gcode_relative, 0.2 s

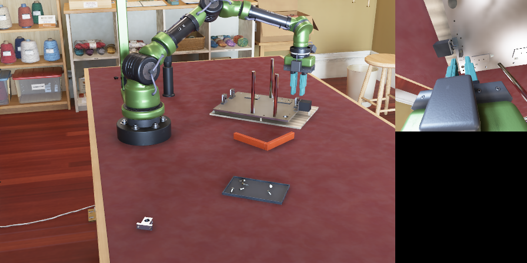R 542 75 80, 0 -1 -100, -77 64 0, 20. Camera -162 -1522 617, 20 91 -37, 98 -22 -1

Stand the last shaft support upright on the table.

G91 G1 X-5.5 Y-15.5 Z21.9 A0.3 B-1.6 C-2.5 S37.8
